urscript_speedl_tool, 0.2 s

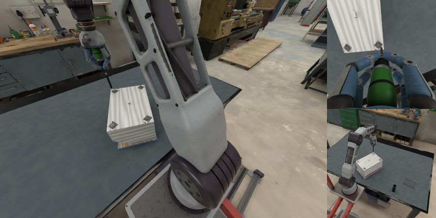R -307 252 552, -1 100 0, -98 0 -19, 4, tips 18 -10 145, 18 10 145, -18 12 145, -18 -11 145. Base. Camera 570, 0 72 70, 100 0 0

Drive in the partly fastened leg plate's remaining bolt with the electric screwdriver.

speedl(in_tool([0.029, -0.002, 0.013, 0.00, 0.00, 0.00]), a=5)
rq_move(255)
set_thumb([0.000, 0.000, 0.000])
set_index([0.000, 0.000, 0.000])
set_middle([0.000, 0.000, 0.000])
set_ring([-0.005, 0.000, 0.000])
set_base([0.000, 0.000, 0.00])
